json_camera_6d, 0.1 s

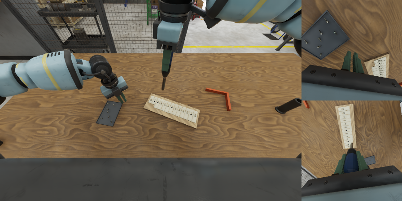R 52 -121 331, 0 57 82, -29 78 -55, 28. L -149 -3 542, 20 60 78, 85 -50 17, 8. Base. Head 0 55. Camera 1267, 0 -57 -82
{"right": {"position": [0.052, -0.121, 0.331], "rotation": [0.956, 0.243, -0.167, -0.294, 0.784, -0.546], "gripper": 0.028}, "left": {"position": [-0.149, -0.003, 0.542], "rotation": [-0.495, -0.624, 0.605, 0.847, -0.503, 0.174], "gripper": 0.008}, "base": [0.000, 0.000, 0.000], "head": [-0.001, 0.959]}

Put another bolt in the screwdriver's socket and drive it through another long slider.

{"right": {"position": [0.052, -0.121, 0.330], "rotation": [0.956, 0.242, -0.167, -0.294, 0.784, -0.546], "gripper": 0.000}, "left": {"position": [-0.179, 0.001, 0.546], "rotation": [-0.787, -0.451, 0.420, 0.609, -0.674, 0.419], "gripper": 0.011}, "base": [0.000, 0.000, 0.000], "head": [-0.002, 0.959]}
